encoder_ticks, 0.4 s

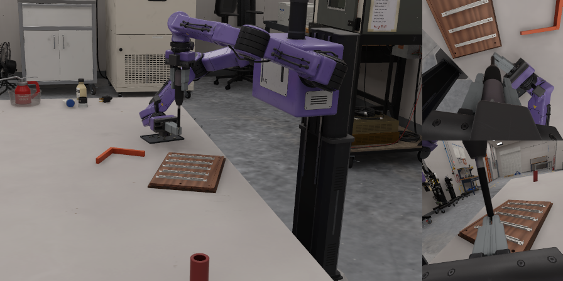R joints 64 53 84 87 19 -76 80, 456 -94 93, -17 99 -1, 99 17 0, 3. L joints 111 3 86 79 75 111 -105, 454 -84 257, 0 0 -100, 58 -82 0, 32. Torso joints 693. Base. Camera 1130 1771 667, -38 -88 -29, -92 39 4
2772,2652,3001,3040,2268,1187,2964,3,3307,2085,3024,2950,2899,3312,851,32,693,0,0,2048

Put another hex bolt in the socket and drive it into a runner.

2770,2650,3003,3036,2275,1179,2965,5,3304,2080,3021,2945,2899,3309,846,22,693,0,0,2048
